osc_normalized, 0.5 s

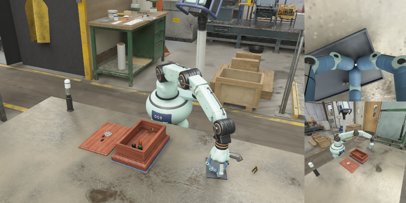R 494 471 7, 6 2 -100, 79 -62 4, 7, tips 0 -11 133, 10 6 133, -10 5 132. Base. Camera 1561 565 907, -82 -34 -45, -39 92 2

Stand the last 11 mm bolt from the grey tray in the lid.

[0.000, 0.000, -0.042, 0.000, 0.000, 0.000, 0.90, 0.000, 0.000, 0.000, 0.000, 0.000, 0.000, 0.000, 0.000, 0.000, 0.000, 0.000, 0.000]
